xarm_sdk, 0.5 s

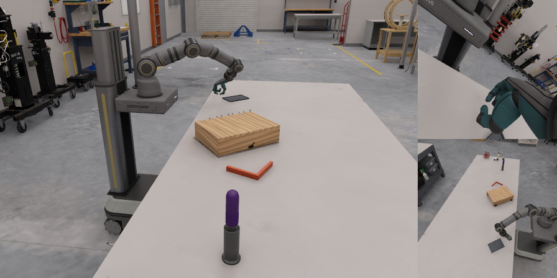R 422 247 44, -3 -8 -100, -95 31 0, 3, tips 15 28 90, 15 51 91, 5 37 63. Base. Camera 714 -1724 607, -16 90 -40, 98 18 -1
arm.set_servo_cartesian([422.0, 247.4, 44.4, 180.0, -5.0, -107.9])
arm.set_gripper_position(36)
arm.move_thumb(14.9, 27.8, 90.0)
arm.move_index(15.1, 51.2, 91.2)
arm.move_middle(4.8, 36.6, 62.5)
base.move(0.0, 0.0, 0.0)

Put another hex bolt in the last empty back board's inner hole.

arm.set_servo_cartesian([422.2, 247.1, 44.4, 180.0, -4.9, -107.9])
arm.set_gripper_position(34)
arm.move_thumb(15.0, 27.9, 90.0)
arm.move_index(14.8, 50.8, 91.2)
arm.move_middle(4.8, 36.6, 61.8)
base.move(54.0, 75.2, 0.0)
